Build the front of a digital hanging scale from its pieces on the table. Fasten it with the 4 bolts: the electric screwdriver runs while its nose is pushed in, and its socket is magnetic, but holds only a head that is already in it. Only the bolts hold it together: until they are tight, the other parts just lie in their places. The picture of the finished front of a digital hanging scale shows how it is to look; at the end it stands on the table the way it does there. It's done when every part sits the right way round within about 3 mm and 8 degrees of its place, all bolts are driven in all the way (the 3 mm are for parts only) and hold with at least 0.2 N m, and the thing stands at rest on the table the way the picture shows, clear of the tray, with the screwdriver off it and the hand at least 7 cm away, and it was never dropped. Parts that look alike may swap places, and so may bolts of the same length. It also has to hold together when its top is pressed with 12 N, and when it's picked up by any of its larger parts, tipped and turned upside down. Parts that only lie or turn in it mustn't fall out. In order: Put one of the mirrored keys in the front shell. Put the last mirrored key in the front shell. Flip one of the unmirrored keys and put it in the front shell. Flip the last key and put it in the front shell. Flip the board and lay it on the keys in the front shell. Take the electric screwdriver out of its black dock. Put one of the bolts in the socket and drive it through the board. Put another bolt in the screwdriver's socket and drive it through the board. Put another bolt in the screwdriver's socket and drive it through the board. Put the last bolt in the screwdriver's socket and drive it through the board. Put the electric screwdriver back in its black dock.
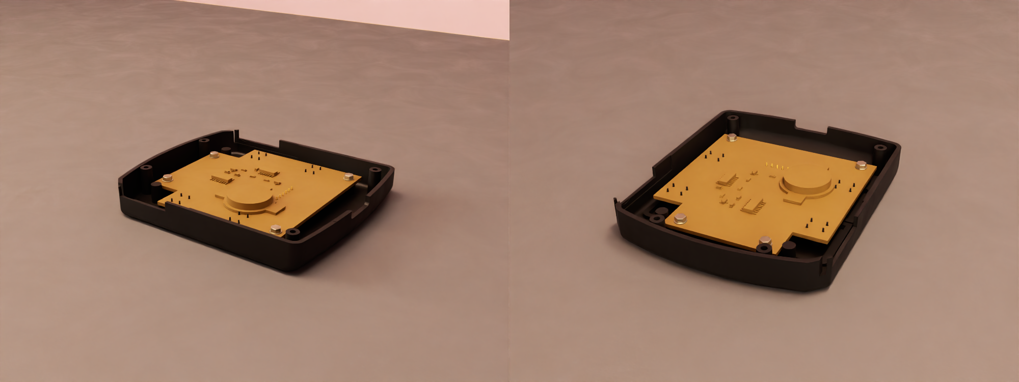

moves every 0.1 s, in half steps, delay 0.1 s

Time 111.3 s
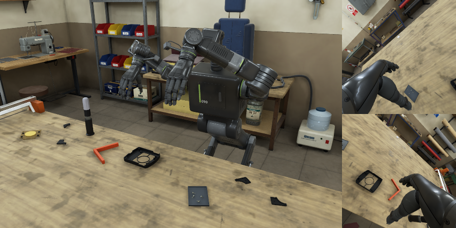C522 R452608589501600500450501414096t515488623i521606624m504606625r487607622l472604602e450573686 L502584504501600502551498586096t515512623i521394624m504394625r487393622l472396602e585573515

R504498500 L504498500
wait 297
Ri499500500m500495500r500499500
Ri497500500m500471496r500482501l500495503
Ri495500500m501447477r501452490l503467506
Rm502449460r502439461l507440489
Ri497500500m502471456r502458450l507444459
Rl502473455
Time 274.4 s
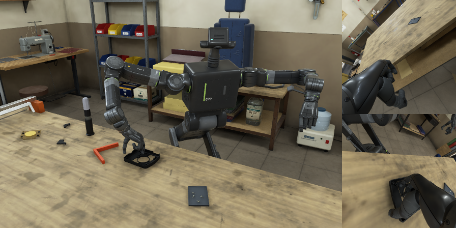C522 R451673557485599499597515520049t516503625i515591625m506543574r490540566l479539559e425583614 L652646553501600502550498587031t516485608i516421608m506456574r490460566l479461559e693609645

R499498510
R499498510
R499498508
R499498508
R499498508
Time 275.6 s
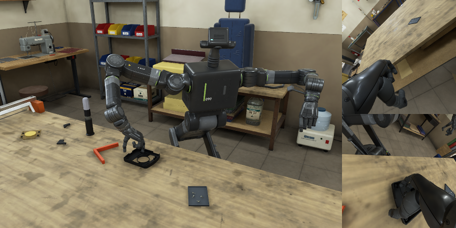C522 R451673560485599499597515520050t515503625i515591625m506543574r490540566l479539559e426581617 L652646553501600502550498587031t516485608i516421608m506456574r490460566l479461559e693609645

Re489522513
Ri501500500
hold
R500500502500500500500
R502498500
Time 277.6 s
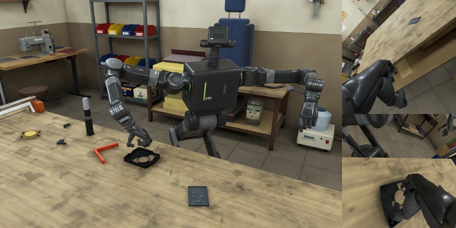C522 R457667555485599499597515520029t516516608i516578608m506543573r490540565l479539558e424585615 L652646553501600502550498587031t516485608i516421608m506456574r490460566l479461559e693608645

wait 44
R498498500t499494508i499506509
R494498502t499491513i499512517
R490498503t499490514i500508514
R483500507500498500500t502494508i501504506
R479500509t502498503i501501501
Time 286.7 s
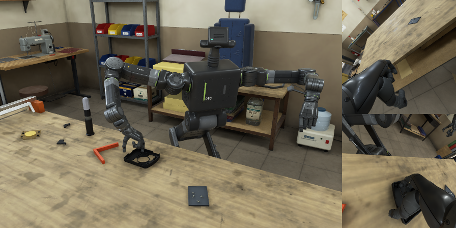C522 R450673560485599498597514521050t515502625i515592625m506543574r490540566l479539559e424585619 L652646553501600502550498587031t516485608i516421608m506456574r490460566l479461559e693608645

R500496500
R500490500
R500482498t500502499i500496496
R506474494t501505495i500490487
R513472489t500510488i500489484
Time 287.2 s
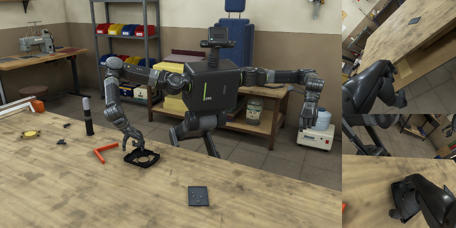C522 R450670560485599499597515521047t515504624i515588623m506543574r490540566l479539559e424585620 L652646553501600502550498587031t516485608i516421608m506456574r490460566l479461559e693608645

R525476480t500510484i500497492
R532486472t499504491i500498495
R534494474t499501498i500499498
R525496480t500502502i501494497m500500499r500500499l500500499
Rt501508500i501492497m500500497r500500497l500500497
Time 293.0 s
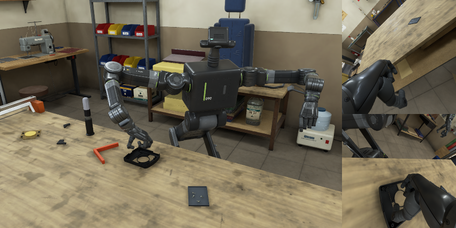C522 R459670554489599504597510521031t516515608i516579608m506543574r490540566l479539559e423589613 L652646553501600502550498587031t516485608i516421608m506456574r490460566l479461559e693608645

R512536497517504489500
R506528500511502493500
R504518500
R502510500
hold
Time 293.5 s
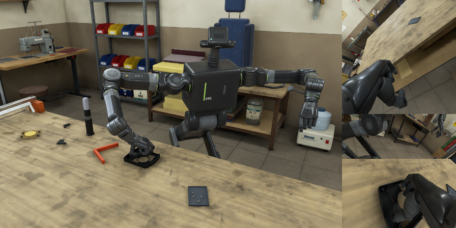C522 R461677554497599515598500519031t516515608i516579608m506543574r490540566l479539559e423597606 L652646553501600502550498587031t516485608i516421608m506456574r490460566l479461559e693608645

R498500500
Rt500502499i500498499
Rt501505499i501495499
hold
Rt501504499i501495500
Rt500502500i500498500m500500499r500500499
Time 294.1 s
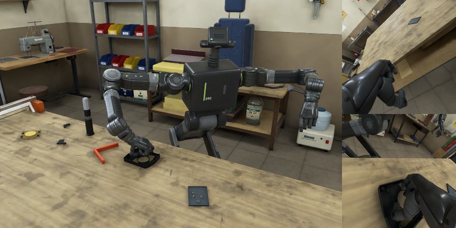C522 R461678554497599515598501519025t516519607i516575607m506543574r490540566l479539559e423597606 L652646553501600502550498587031t516485608i516421608m506456574r490460566l479461559e693608645

Rt500503499i500497499m500500497r500500497l500500498
hold
Rt500504499i501496499m500500497r500500497l500500497
Rt500505499m500500497r500500497
Rm500500497r500500497l500500498
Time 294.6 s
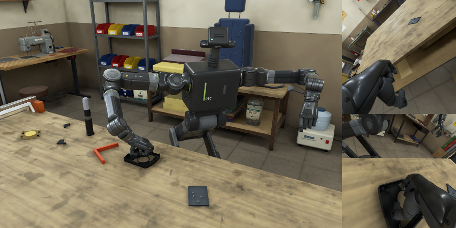C522 R461678554497599515598501519024t516520606i517574607m506543571r490540562l479539556e423597606 L652646553501600502550498587031t516485608i516421608m506456574r490460566l479461559e693608645

Rm500500497r500500497l501501498
Ri500495499m500500497r500501497l501501498
Rm500500497l500501498
Rm500500497r500501498l500500498
Rm500500497r500501498l500500498
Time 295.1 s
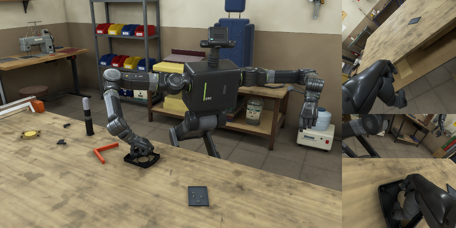C522 R461678554497599515598501519024t516520606i516574608m506544566r490541558l479541553e423597606 L652646553501600502550498587031t516485608i516421608m506456574r490460566l479461559e693608645

Rm500501498l500501498
Rr500501499
Rm500501499r499501499
Rr499501499
hold
R502496502
R502492502
R502484502
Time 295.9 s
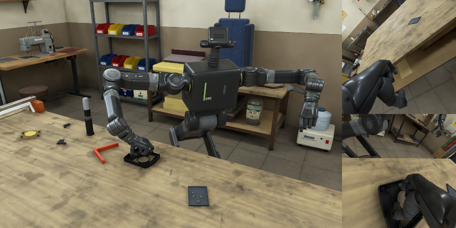C522 R461678554496599515598501519025t516520606i516574608m506545563r490543556l479542551e423597606 L652646553501600502550498587031t516485608i516421608m506456574r490460566l479461559e693608645

R502472500i501495498
R502464500
R502468500
R502478502
hold
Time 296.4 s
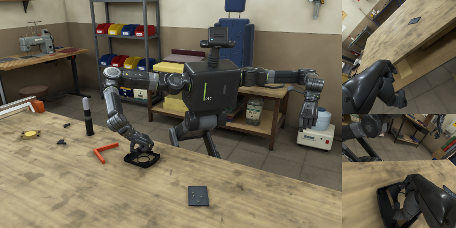C522 R461672554496599515598501519025t516520606i516574608m506545563r490543556l479542551e423595608 L652646553501600502550498587031t516485608i516421608m506456574r490460566l479461559e693608645

hold
hold
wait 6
R500496502498500500500t501504499
R500494502494500498500
R500494500492500497500
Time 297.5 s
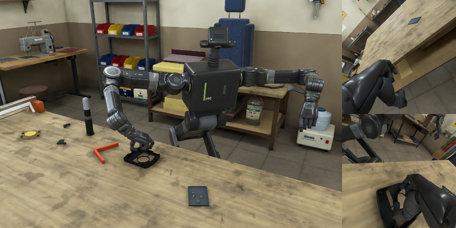C522 R461671554497599514598501519025t516520607i517574608m506545563r489543556l479542551e423595608 L652646553501600502550498587031t516485608i516421608m506456574r490460566l479461559e693608645

R500494500492500495500
R500494500492500497500
R502494502492500497500
hold
hold
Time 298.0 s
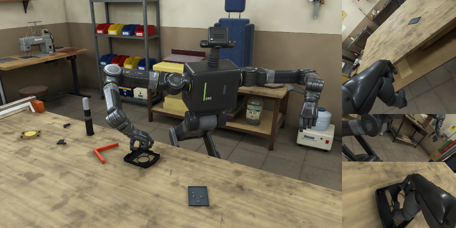C522 R461670554499600508598499519025t517520607i517574607m506545563r490543556l479542551e423592611 L652646553501600502550498587031t516485608i516421608m506456574r490460566l479461559e693608645

R500498500
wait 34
Rt500504499
R500504500502500500500t500509498i501491497m500500501r500500501l500500501
R500512500506500502500t500514497i502486495
R502522498510502503500t501515496i503486494
R504528496512502505500t502516496i503485494r500501499
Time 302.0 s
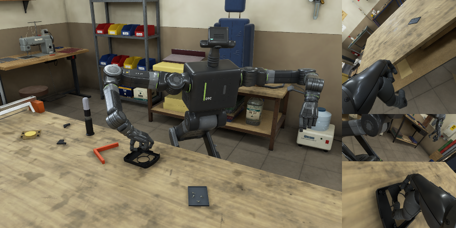C522 R461671554498599510598500519025t516520607i516574607m506545564r490542557l478542552e423593610 L652646553501600502550498587031t516485608i516421608m506456574r490460566l479461559e693608645

R502528496t502515496i502486495m500500499l500500499
R500522498504500502500t502513497i501488496
R500514500t501506498i501494498
R500506502t500500499i501500500m500500501r500499501l500500501
R500502502t500499500i501501500
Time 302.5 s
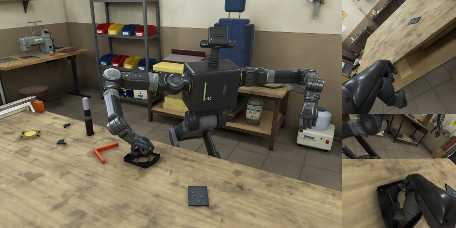C522 R461677553497599515598500518024t516520607i516574608m506545563r490543556l478542551e423597606 L652646553501600502550498587031t516485608i516421608m506456574r490460566l479461559e693608645

Rt499498500i500502500
R500492500t500497500i500503500
R500484500t500498500i499501500m500499505r500500503l501498503
R498474502500500502500t499495504i498505504m500500506r500499504l501499503
R494472506498498504500t499491511i498510512m500500506r500499503l501498503
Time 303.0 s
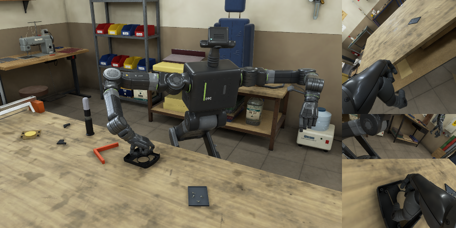C522 R461676553497599515598500518028t516517607i517576608m506544567r490542559l478540554e423596606 L652646553501600502550498587031t516485608i516421608m506456574r490460566l479461559e693608645

R487472507492498505500t499488514i499510516m500500505r500498504l501498503
R479478511487496507500t501491512m500499504r500498504l501498503
R471480512485496511500i500504505l500500502
R467482514485494511500t501498502r500500502l500500501
R469486510485496511500t501498501m500500501l500500501
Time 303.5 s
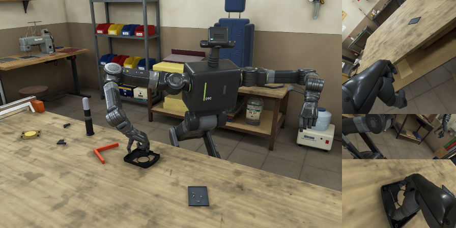C522 R457671555491599508598507520048t516504624i515589625m506543573r490539564l479538558e423591612 L652646553501600502550498587031t516485608i516421608m506456574r490460566l479461559e693608645

R473494508487496509500i500501500r500501502l500500501
R482506505492498505500t499499500
R490518501r500500501l500501501
R498522500
R500518498
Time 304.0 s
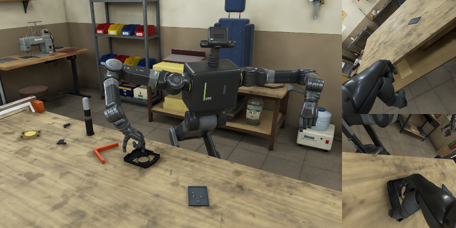C522 R451670556485599499597514522050t515502625i515591625m506543574r490540566l479539559e424587616 L652646553501600502550498587031t516485608i516421608m506456574r490460566l479461559e693608645

R502510500
hold
hold
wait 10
R500496502
hold
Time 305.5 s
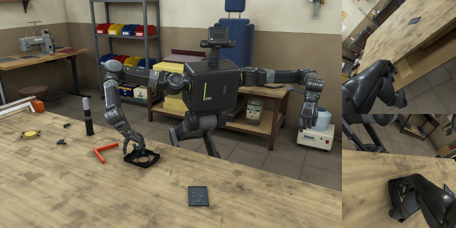C522 R451673556485599499597514522050t515502624i515591625m506543574r490540566l479539559e424588615 L652646553501600502550498587031t516485608i516421608m506456574r490460566l479461559e693608645

R500498506
R499500508
R499498508
R501496508
R501496508
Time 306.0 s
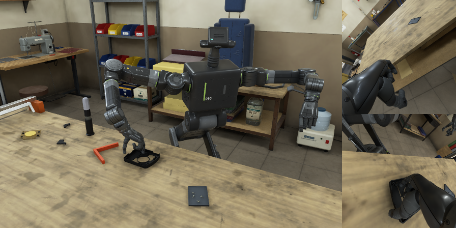C522 R451673557485599499597514522050t515502624i515591625m506543574r490540566l479539559e424587616 L652646553501600502550498587031t516485608i516421608m506456574r490460566l479461559e693608645

R499498508
R497498508
R499498508
R499498508
hold
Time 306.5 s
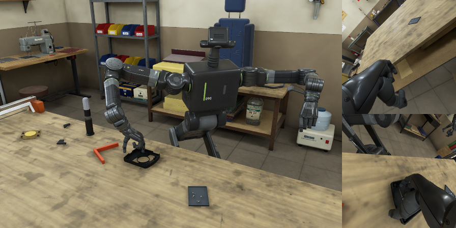C522 R451673559485599499597514522050t515502624i515591625m506543574r490540566l479539559e424586618 L652646553501600502550498587031t516485608i516421608m506456574r490460566l479461559e693608645

hold
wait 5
Re498506506
hold
hold
hold
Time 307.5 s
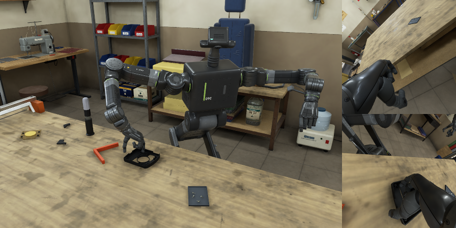C522 R451673560486599499597514522050t515502624i515591625m506543574r490540566l479539559e424586619 L652646553501600502550498587031t516485608i516421608m506456574r490460566l479461559e693608645

R502496502
R500490502
R500484500t500502499i500497497
R504476496t500505495i500491488
R513472491t501510488i501489483
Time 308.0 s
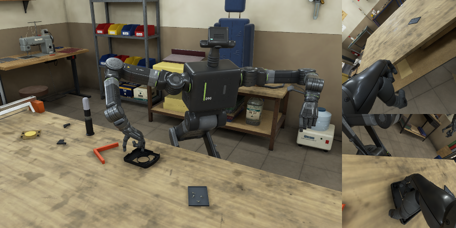C522 R451671560485599499597514522047t515504624i515588623m506543574r490540566l479539559e424586619 L652646553501600502550498587031t516485608i516421608m506456574r490460566l479461559e693608645

R523474482t501512488i501494495
R534482472t500515495i501489499m500500498r500500498l500500498
R532490474t501523492i503479492m500500497r500500497
R525494480t502523492i504477487m500500497r500500497l501500497
R513496489t502515490i503488489m500500497r500500497
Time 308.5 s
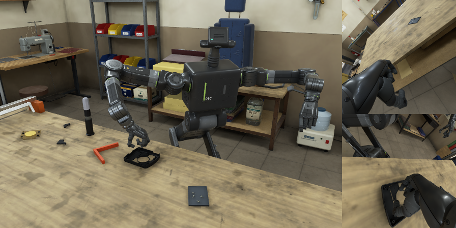C522 R456667555485599499596514522016t516525612i517568611m506544572r490540565l478539558e424587617 L652646553501600502550498587031t516485608i516421608m506456574r490460566l479461559e693608645

R506498496t499483499i497518503m500500502r500500502l500500502
R502498500t498477503i496522507m500500502r500500502
Rm500500502r500500502l500500502
Ri499506501m500500502r500500501l500500501
hold
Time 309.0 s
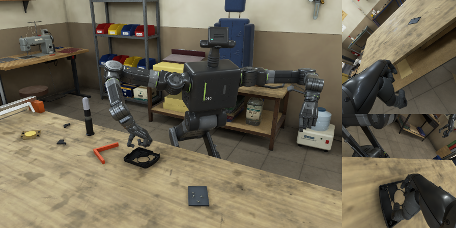C522 R458667554485599499597514522029t516516608i516578609m506543573r490540565l479539559e423588615 L652646553501600502550498587031t516485608i516421608m506456574r490460566l479461559e693608645

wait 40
Rt499495505i499504506
R496500502t499491512i499510515
R490500503t500489515i500507515
R482500507i501503508
R480500507t501496504i500503502
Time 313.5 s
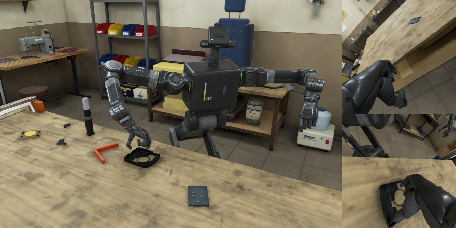C522 R457667554485599499597514522045t515506620i514589623m506543574r490540566l479539559e423588616 L652646553501600502550498587031t516485608i516421608m506456574r490460566l479461559e693608645

R480502507t500499501i500503501
R482504505
R484506505
R488512505
R492520503
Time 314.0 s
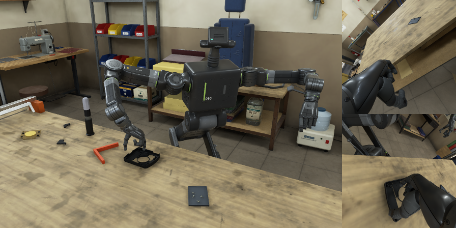C522 R452668556486599499597514522050t515503625i515592626m506543574r490540566l479539559e424587617 L652646553501600502550498587031t516485608i516421608m506456574r490460566l479461559e693608645

R498524502
R500522502
R500516500
hold
hold
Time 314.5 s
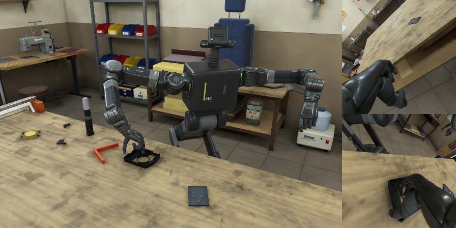C522 R451673556486599499597514522050t515503624i515591626m506543574r490540566l479539559e423588616 L652646553501600502550498587031t516485608i516421608m506456574r490460566l479461559e693608645

hold
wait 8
R502496500
hold
R500498504
R500498506
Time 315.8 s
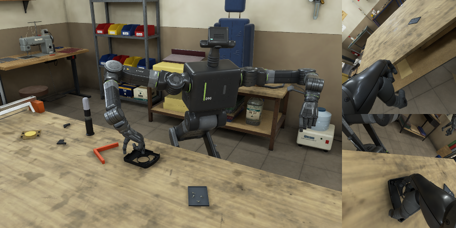C522 R451673556485599499597514522050t515503624i515591626m506543574r490540566l479539559e423588616 L652646553501600502550498587031t516485608i516421608m506456574r490460566l479461559e693608645

R499498508
R501496508
R499498508
R499498508
R499498508
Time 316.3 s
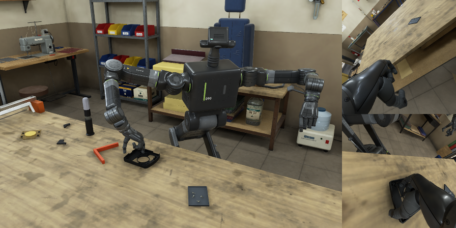C522 R451673558485599499597514522050t515503624i515591626m506543574r490540566l479539559e424587617 L652646553501600502550498587031t516485608i516421608m506456574r490460566l479461559e693608645

R499498510
R499496508
R499498508
hold
R500498502
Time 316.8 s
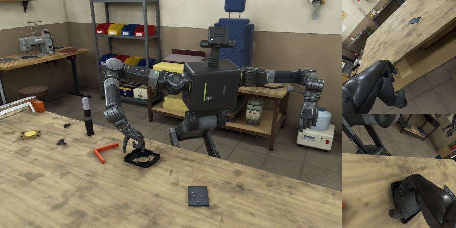C522 R451673560485599499597514522050t515503624i515591626m506543574r490540566l479539559e424586619 L652646553501600502550498587031t516485608i516421608m506456574r490460566l479461559e693608645

hold
hold
R502498500
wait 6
R500496500
R500492500
R502484498t500502498i500498498
R506478496t500507492i500492489
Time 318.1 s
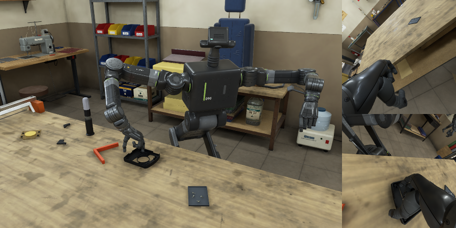C522 R451672560485599499597514522050t515503624i515591626m506543574r490540566l479539559e424586619 L652646553501600502550498587031t516485608i516421608m506456574r490460566l479461559e693608645

R513474491t501512484i501488483
R525478482t501513492i500492497
R534486474t500516496i501486498m500500497r500501498l500500498
R534494474t501523492i503477490r500500497l501500497
R523498482t502524488i505474483m500500497r500500497
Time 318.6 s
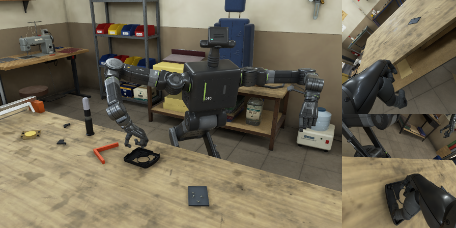C522 R455667557485599499597514522025t516520613i515576616m506543573r490540565l479539559e424587618 L652646553501600502550498587031t516485608i516421608m506456574r490460566l479461559e693608645

R513498491t500488498i499510497m500500499r500500499l501500500
Rt499480501i497521503m500500502r500500502l500500502
Rt499480502i497521504
Rm500500503r500500502l500500502
Rr500500502
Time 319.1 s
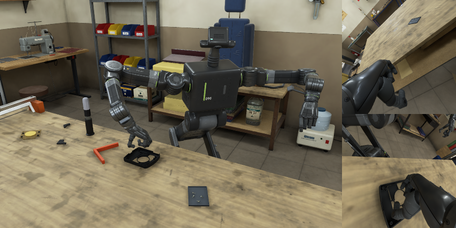C522 R458667554485599499597514522027t516518607i516576608m506543573r490540565l479539558e423588615 L652646553501600502550498587031t516485608i516421608m506456574r490460566l479461559e693608645

Rr500500501l500500501
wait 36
R502500500
R504506500504500498500
R508516499508500495500
R512528495517502489500
R517538493523502486500
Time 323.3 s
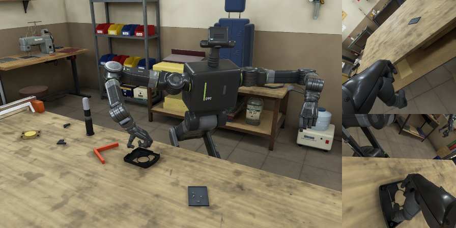C522 R458669554487599501597513522030t516516607i516579608m506543574r490540566l479539560e423590614 L652646553501600502550498587031t516485608i516421608m506456574r490460566l479461559e693608645

R515538493521502485500
R510532495515502491500
R506522498
R506516500502500498500
R502508502
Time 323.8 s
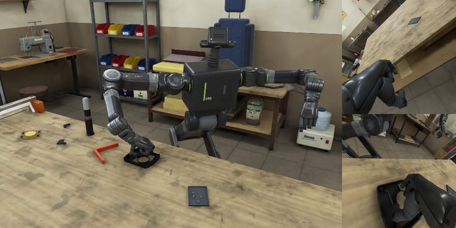C522 R461677553496599515598501521030t516516607i516579608m506543574r490540566l479539560e423598605 L652646553501600502550498587031t516485608i516421608m506456574r490460566l479461559e693608645

hold
hold
hold
Rt501505499i501495500
hold
